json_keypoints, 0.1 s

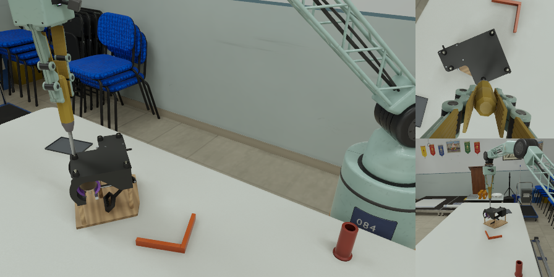R 618 -740 1131, 1 3 -100, 92 39 2, 31. Base. Camera 1096 11 1461, -73 -47 -49, -55 83 2
{"arm": {"points": [617.0, -742.9, 1251.4, 594.4, -750.0, 1131.0, 641.5, -729.8, 1131.8]}, "base": [0.0, 0.0, 0.000]}

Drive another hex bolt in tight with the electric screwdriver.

{"arm": {"points": [617.5, -742.9, 1246.3, 609.6, -743.3, 1126.2, 628.0, -735.4, 1126.6]}}
